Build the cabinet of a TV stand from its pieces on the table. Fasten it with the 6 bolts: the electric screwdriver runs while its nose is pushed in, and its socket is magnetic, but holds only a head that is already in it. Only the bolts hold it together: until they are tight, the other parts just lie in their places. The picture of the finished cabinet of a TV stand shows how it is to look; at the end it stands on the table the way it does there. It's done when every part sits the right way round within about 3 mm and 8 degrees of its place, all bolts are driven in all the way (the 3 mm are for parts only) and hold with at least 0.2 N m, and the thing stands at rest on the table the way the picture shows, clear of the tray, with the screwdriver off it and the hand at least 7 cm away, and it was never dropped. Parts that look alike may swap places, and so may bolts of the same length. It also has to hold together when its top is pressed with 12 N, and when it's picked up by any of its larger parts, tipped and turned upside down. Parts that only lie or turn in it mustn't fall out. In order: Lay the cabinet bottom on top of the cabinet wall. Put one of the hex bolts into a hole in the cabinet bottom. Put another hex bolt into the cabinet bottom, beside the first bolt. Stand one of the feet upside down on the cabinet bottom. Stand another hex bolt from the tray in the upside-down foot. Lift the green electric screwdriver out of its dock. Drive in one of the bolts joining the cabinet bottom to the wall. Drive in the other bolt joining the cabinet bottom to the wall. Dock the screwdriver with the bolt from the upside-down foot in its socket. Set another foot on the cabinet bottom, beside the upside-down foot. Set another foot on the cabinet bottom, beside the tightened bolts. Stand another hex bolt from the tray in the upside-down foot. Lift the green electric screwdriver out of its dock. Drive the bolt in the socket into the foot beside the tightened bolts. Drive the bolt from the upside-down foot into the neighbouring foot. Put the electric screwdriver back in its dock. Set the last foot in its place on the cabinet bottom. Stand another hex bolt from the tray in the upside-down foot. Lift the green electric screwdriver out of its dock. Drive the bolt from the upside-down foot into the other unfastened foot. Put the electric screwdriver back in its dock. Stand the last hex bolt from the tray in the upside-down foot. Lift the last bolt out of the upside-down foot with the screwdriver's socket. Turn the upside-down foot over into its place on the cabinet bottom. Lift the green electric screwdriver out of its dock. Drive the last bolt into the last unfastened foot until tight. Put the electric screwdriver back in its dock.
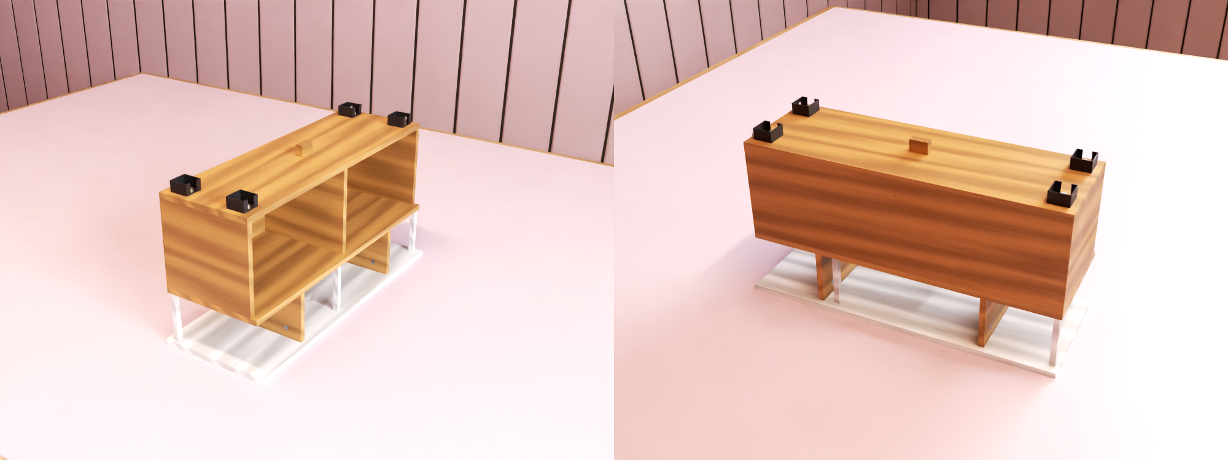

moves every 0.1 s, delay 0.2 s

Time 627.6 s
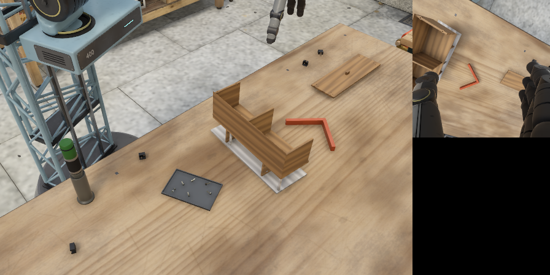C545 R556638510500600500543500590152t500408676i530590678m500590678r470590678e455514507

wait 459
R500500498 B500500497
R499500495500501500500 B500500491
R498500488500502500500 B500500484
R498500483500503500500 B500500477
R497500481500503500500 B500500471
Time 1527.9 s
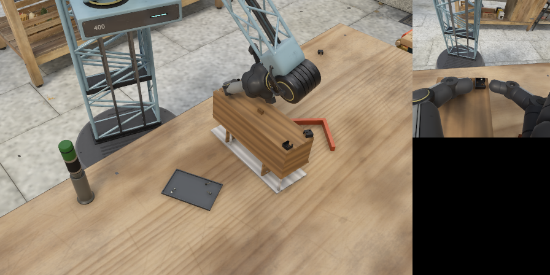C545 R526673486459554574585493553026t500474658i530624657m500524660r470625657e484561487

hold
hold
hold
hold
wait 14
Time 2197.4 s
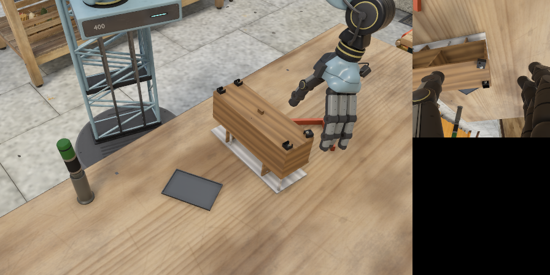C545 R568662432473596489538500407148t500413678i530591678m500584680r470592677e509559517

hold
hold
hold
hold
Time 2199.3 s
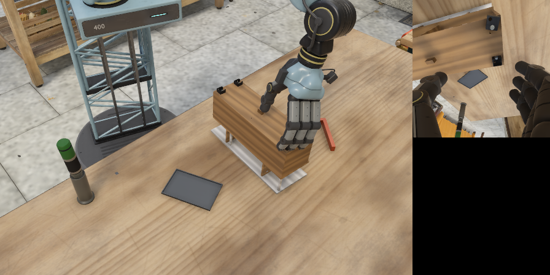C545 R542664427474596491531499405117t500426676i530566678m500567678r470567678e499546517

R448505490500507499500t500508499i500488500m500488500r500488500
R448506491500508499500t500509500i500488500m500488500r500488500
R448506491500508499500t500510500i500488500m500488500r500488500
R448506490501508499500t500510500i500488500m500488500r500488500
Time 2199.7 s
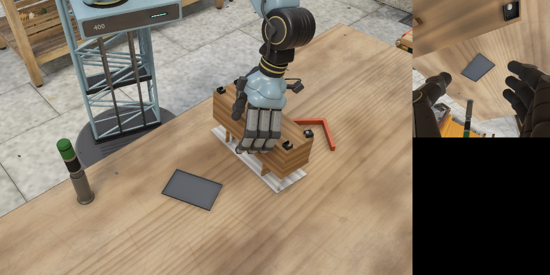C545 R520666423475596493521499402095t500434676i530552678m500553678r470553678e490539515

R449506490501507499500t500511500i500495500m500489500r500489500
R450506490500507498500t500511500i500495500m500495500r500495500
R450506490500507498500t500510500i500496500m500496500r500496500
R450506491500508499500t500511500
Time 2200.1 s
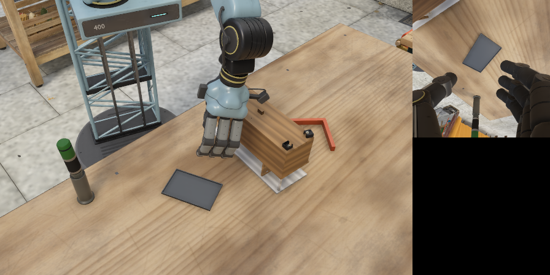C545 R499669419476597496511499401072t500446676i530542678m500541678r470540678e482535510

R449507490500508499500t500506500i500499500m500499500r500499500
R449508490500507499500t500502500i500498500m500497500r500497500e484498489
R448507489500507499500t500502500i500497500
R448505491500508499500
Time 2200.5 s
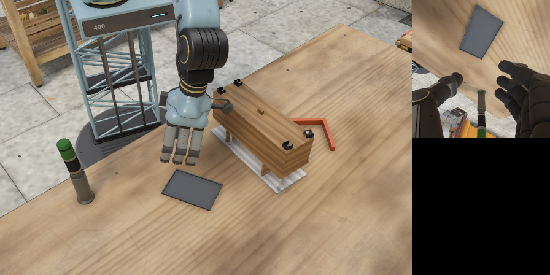C545 R479672415478598499500499400062t500454676i530539678m500539678r470539678e474533506

R448505491500507499500t500503500
R448507492500507499500
R450508491500506499500t500503500
R451507491499505499500t500503500i500502500m500502500r500502500
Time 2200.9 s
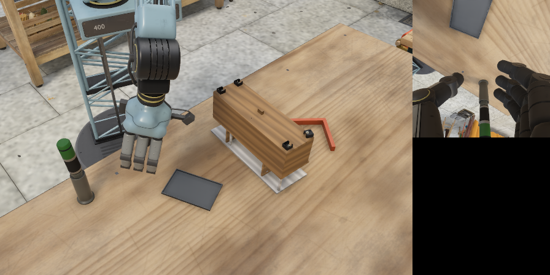C545 R457675412479598501489499401058t500456676i530537678m500537678r470537678e466533500

R455507493499503499500t500503500
R462506495500502500500
R472505498500501500500
R480505500
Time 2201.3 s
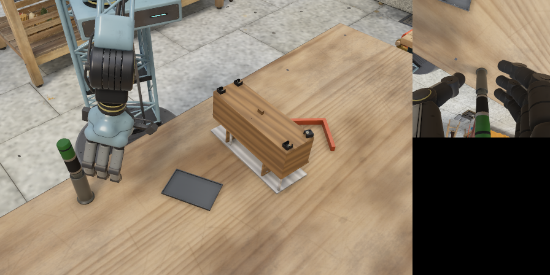C545 R439678409481598502484499401057t500458676i530538678m500538678r470538678e458533495

R488504501
R494502500
hold
hold
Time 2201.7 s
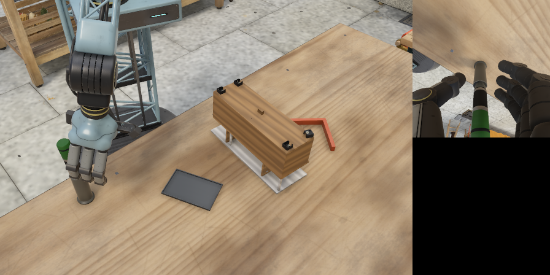C545 R433679409481598502484499401057t500459676i530538678m500539678r470539678e455533493

hold
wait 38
R496502502
R489504503500500498500
R481508504501500497500
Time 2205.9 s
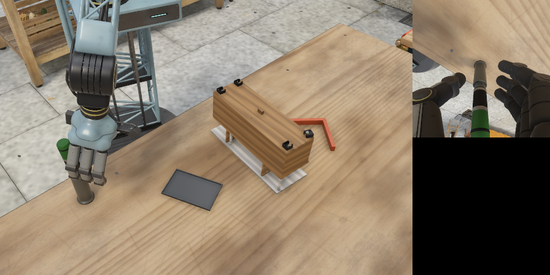C545 R433679409481598502484499401057t500459676i530538678m500539678r470539678e455533493

R474510504501500495500
R473512505500500496500
R475511505500500497500
R482508504
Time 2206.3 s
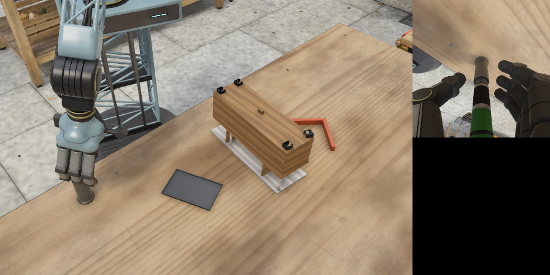C545 R423684411486599503484500401057t500459676i530538678m500539678r470539678e447533490

R486506503
R492504502
hold
R500500500
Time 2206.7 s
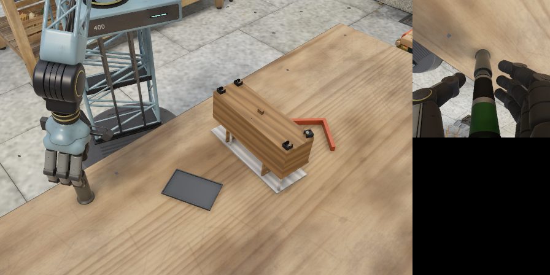C545 R418686413487599503484501401057t500459676i530538678m500539678r470539678e444533488

Rt500501500i500499500m500499500r500499500
Rt500505500i500496500m500496500r500496500
Rt500506500i500495500m500495500r500495500
Ri500495500m500495500r500495500
Rt500506500i500495500m500495500r500495500
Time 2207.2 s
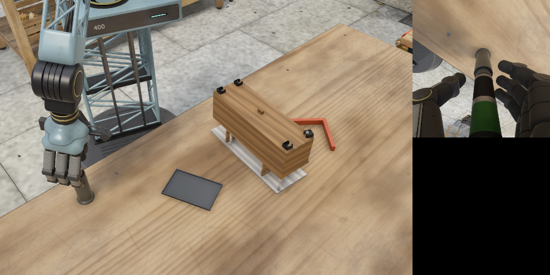C545 R417686413487599503484501401053t500461676i530537678m500537678r470537678e443533488

Rt500506500i500495500m500495500r500495500
Rt500506500i500495500m500495500r500495500
Rt500506500i500495500m500495500r500495500
Rt500506500i500495500m500495500r500495500
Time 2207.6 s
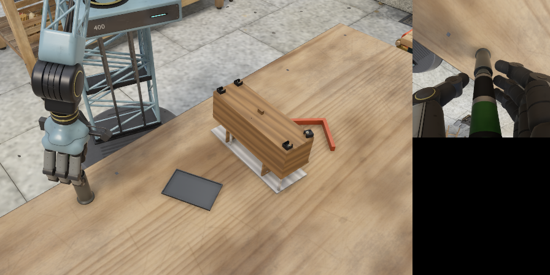C545 R417686413487599503484501401042t500466676i530532678m500532678r470532678e443533488

Rt500506500i500495500m500500499r500495500
Rt500506500i500495500m500501500r500495500
Rt500506500i500495500r500495500
Rt500506500i500495500r500495500
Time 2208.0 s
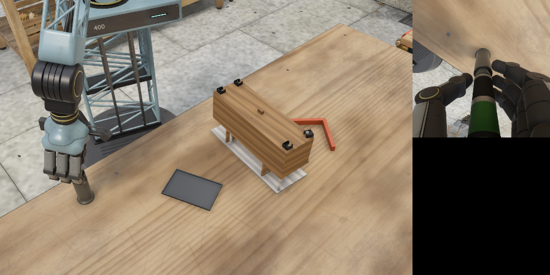C545 R417686413487599503484501401032t500474676i530525678m500529678r470525678e443533488

Rt500501500i500495500r500495500
Ri500495500r500495500
Ri500495500r500495500
Ri500495500r500495500
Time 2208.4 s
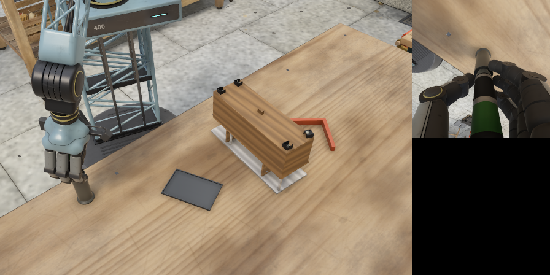C545 R417686413487599503484501401030t500477677i530519678m500531678r470520678e443533488

Ri500495500r500495500
Ri500495500r500495500
Ri500495500r500495500
Ri500495500r500495500
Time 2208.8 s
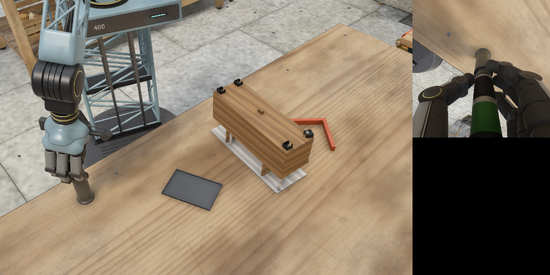C545 R417686413487599503484501401031t500476677i530514678m500531678r470514678e443533488

Ri500495500r500495500
Rt500507498i500498499m500496499r500498499
Rt500514495i500495497m500492498r500496497
Rt500521492i500493496m500489497r500493496
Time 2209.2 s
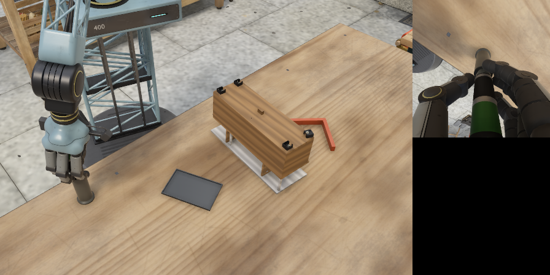C545 R417686413487599503484501401031t500476676i530509679m500531678r470509678e443533488

Rt500519492i500493496m500489497
Ri500495498m500487497r500495498
Rm500485496
hold
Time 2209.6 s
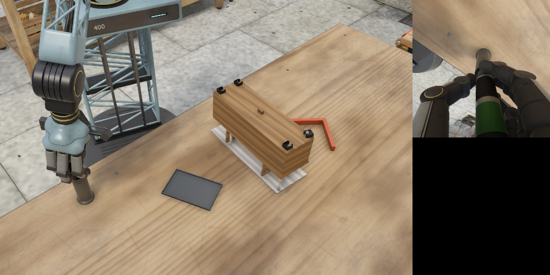C545 R418687413487599503484501401027t500481675i530503675m500531678r470503675e443533488

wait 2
R499498498
R499496498
R499493497t500516494
R499490497
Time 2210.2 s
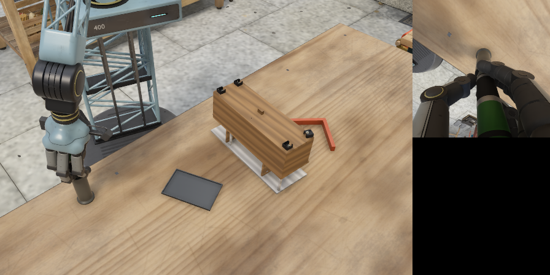C545 R418686413487599503484501401027t500481675i530501674m500531678r470501674e443533488

R499490498m500484496
Ri500499500m500483496r500499500
Rm500481495r500498500
hold
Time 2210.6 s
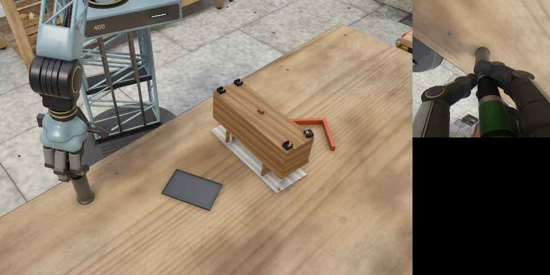C545 R417683412487599503484501401026t500483675i530501674m500532679r470501674e443532489

Ri500499500
Rt500515494m500480495
hold
hold
Ri500499500
hold
hold
Rr500499500
hold
hold
Rm500479495
hold
Rm500479494
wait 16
Rr500499499
hold
Rm500478494
Rt500515494
Rr500501501
hold
hold
hold
Rr500499500
Rr500499499
hold
hold
Rr500501500
Rm500478493
hold
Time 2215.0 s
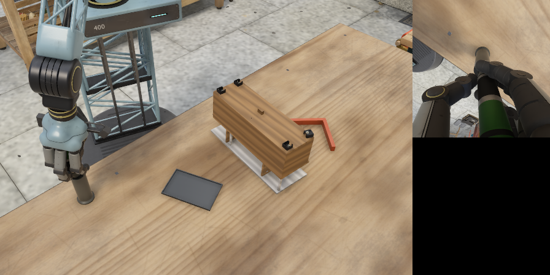C545 R417683412487599503484501401026t500482676i530499674m500532679r470499674e443532489

hold
hold
hold
hold
hold
hold
hold
Rt500514494
hold
hold
hold
hold
hold
hold
hold
hold
hold
hold
hold
Rt500514495
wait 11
Ri500499500
hold
hold
hold
R500495500
R500486500
R501474500
R501461500
R501453500
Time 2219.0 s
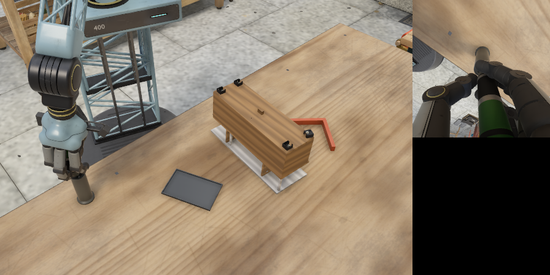C545 R417680412487599503484501401026t500483676i530498674m500532679r470499674e443529492

R502451500e500481525
R510456501
R523464502
R536473506500501500500
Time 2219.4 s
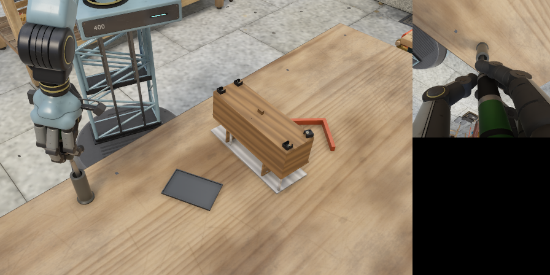C545 R418662412487599502484500401026t500483676i530498674m500532679r470499674e442522502

R544481509
R549485511500502501500
R550488511499502501500
R551489511499503500500
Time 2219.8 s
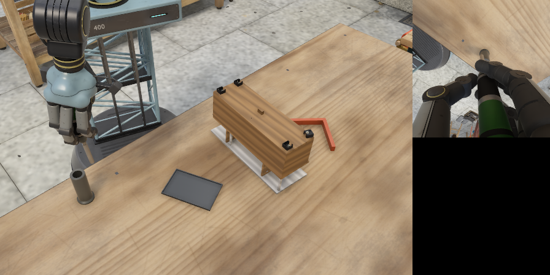C545 R433652415487599502483500401026t500483676i530498674m500532679r470499674e447518510

R551490511499503500500
R551492510
R551494509499502500500m500477493
R550495509499503500500
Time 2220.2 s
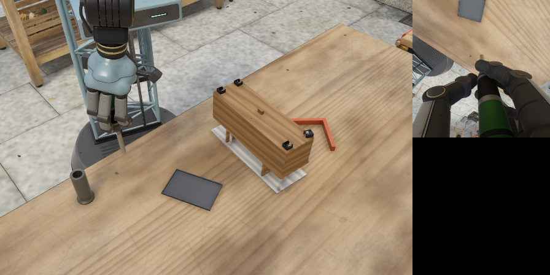C545 R454648419486599501479498402026t500483676i530498674m500532679r470499674e454517516

R550495510499503500500
R551496510499502500500
R552496510499502500500
R553495510499503500500
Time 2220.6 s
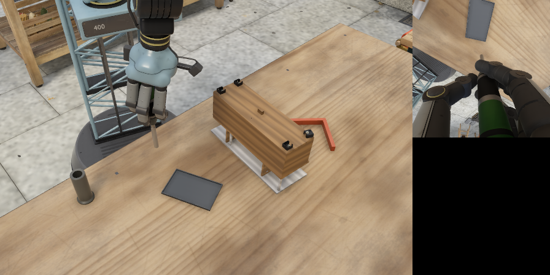C545 R475646423486599500475497403026t500483676i530498674m500532679r470499674e462518520

R553495510t500513495
R552495510499502500500
R551494510499503500500e525510507
R552494510499503500500
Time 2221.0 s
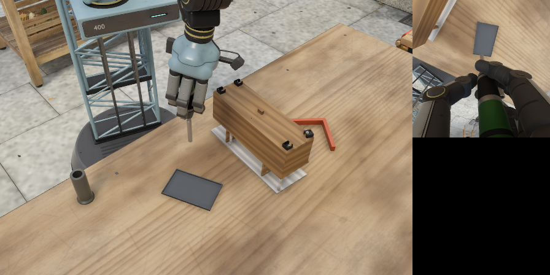C545 R497644427485599500472496404026t500482676i530498674m500532679r470499674e470521522

R553494509499502500500
R553495508499502500500
R552495510499503500500
R552496512499503500500
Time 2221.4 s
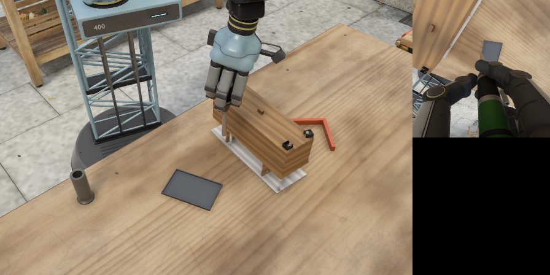C545 R518642430485599499469494405026t500482676i530498674m500532679r470499674e480526524

R550497512499502500500
R549497511499501500500
R548497509499501500500
R545497508
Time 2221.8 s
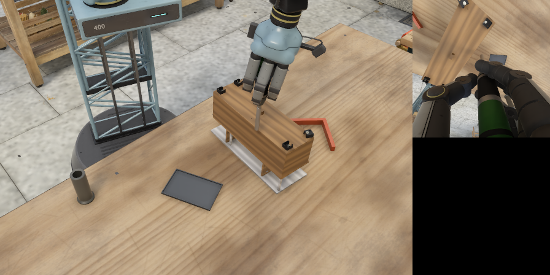C545 R539641435484599498465493407026t500482676i530498674m500532679r470499674e490533525

R535499507
R523501505
R510504502r500499501
R502506499
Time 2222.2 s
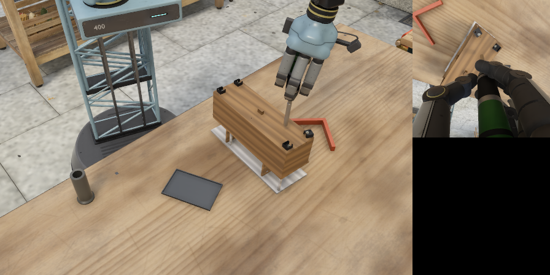C545 R556641438483599498465492407026t500482676i530498674m500532679r470499674e497539525

Rr500499500
hold
Rt500514495
hold
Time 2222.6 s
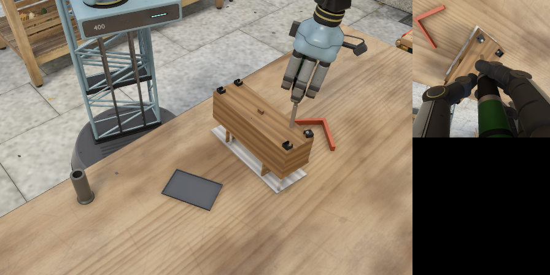C545 R558643438484599498465492407026t500482676i530498674m500532679r470498674e498540524

Rm500477492
hold
hold
Ri500499500
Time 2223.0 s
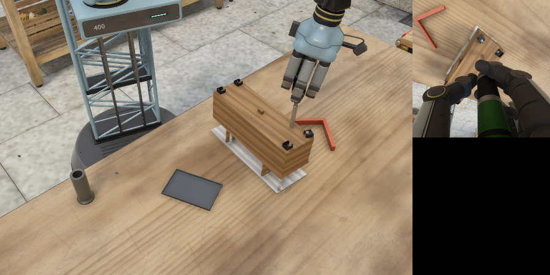C545 R558643438484599498465492407026t500482676i530498674m500532679r470497674e498540524

hold
Rt500515494m500478493
hold
hold
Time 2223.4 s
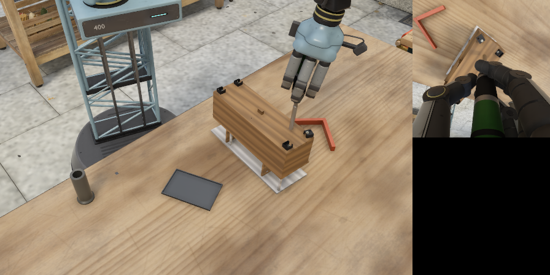C545 R558643438484599498465492407026t500482677i530497674m500531678r470497674e498540524

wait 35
Rm500479494
hold
hold
Rt500516493
Rm500478493
hold
hold
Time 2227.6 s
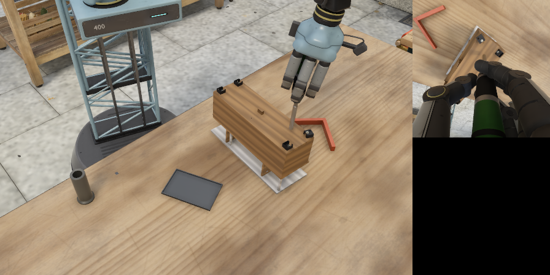C545 R558643438484599498465492407026t500482677i530497674m500531678r470497674e498540524

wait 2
R500499500
R500502500
R500505500
R500507500
R500507501
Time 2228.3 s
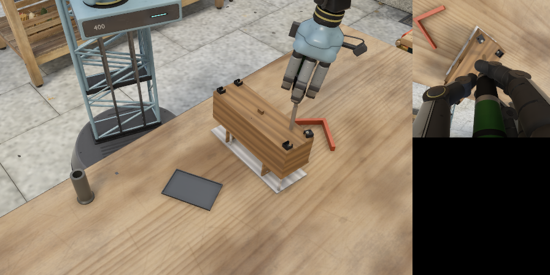C545 R558643438484599498465492407026t500482677i530497674m500531678r470497674e498540524

R499506501
R499504500
hold
R500500500
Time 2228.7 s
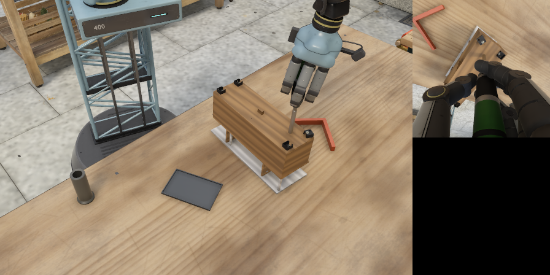C545 R558647438484599498465492407026t500482677i530497674m500531678r470497674e498542524

hold
hold
Rm500478494
hold
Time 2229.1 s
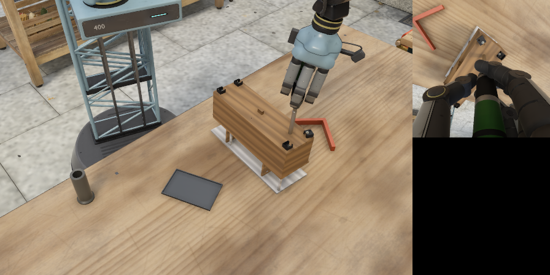C545 R558647438484599498465492407026t500482677i530497674m500531678r470497674e499542524

Rt500511496i500502501m500482495r500502501
R499499500t500508497i500504502m500485496r500504502
R499500499t500506498i500505502m500487497r500505503
R499501497502501500500t500505498i500505502m500488498r500505502
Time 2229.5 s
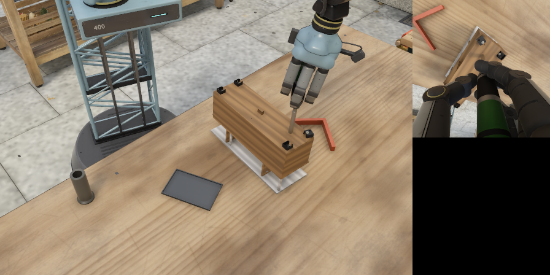C545 R558647438484599498465492407027t500482677i530498675m500532679r470499674e499542524

R500502496503501501500t500504498m500489498
R500503495503500501500i500503501m500490498r500503501
R500504496503500501500t500504499
R499505495503500501500t500503499i500502501m500491498
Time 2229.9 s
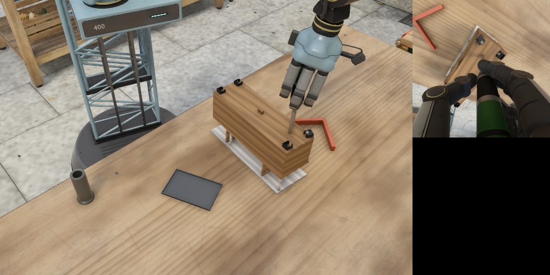C545 R558647436483599501464494407027t500481676i530503677m500532679r470504676e499544521

R500505495503500501500r500501501
R500505496503500501500
R500504497503500500500
R499505498502500500500i500501500m500493499
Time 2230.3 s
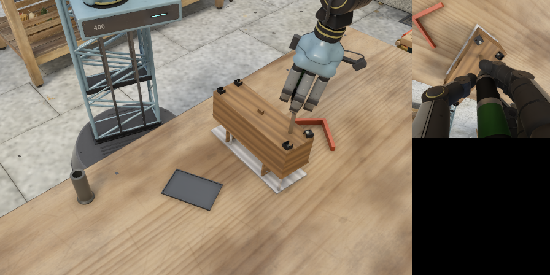C545 R557648434482598504464498407026t500481676i530504677m500531679r470505678e500547517

hold
Rr500501500
hold
hold
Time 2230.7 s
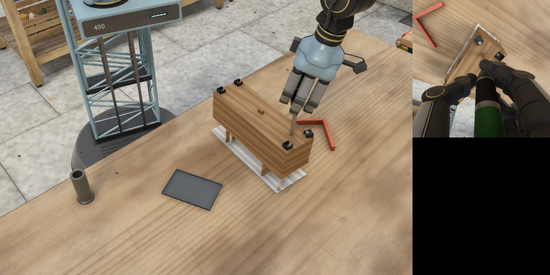C545 R557649434482598506464499407026t500481676i530505677m500530678r470505678e500548516

hold
hold
Rm500492499r500499500
Rt500508497i500497499m500488498r500497499
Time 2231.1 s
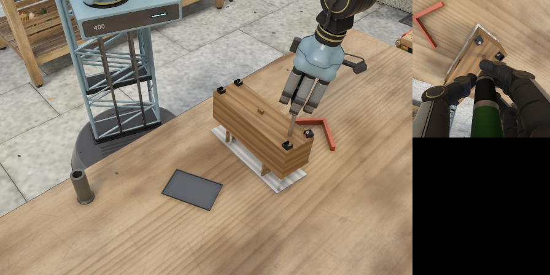C545 R557649434482598506464499407026t500481676i530505677m500530679r470506678e500548516

Rt500515494i500494497m500485496r500493497
Rt500520492i500491496m500482495r500491496
hold
Rt500517493i500496499m500480495r500496498
Rt500515493m500478494
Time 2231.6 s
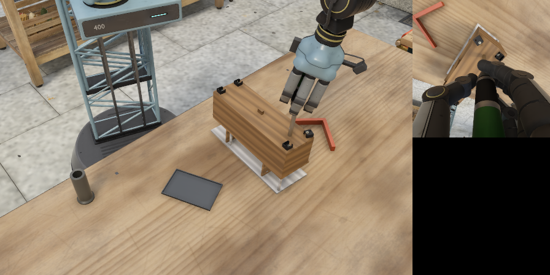C545 R557649434482598506464499407024t500484675i530499675m500532679r470499675e500548516

Rm500477494
hold
hold
hold
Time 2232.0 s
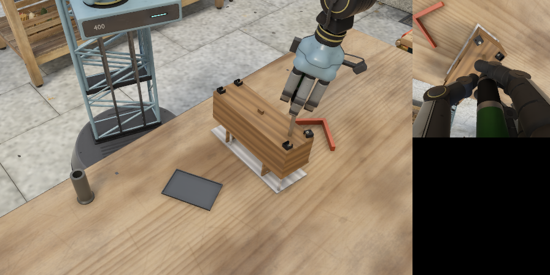C545 R557649434482598506464499407024t500485675i530497674m500532679r470497674e500548516

hold
hold
hold
hold
